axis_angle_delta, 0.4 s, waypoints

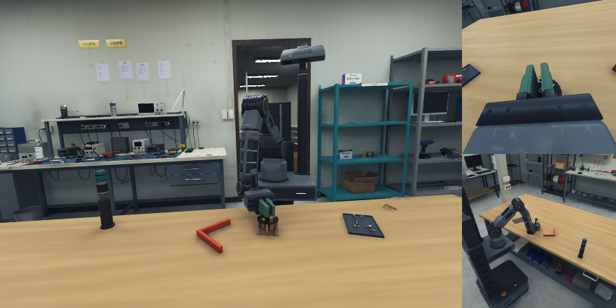R 553 -40 74, 90 43 -12, 43 -90 2, 11. Base. Camera 1251 -54 369, -98 -14 -15, -14 99 -4

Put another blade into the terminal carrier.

position: 0.0 0.0 -0.4; rotation: 0.88 0.05 -0.47 0.7; gripper: 0.8
base: 0.0 0.0 0.0
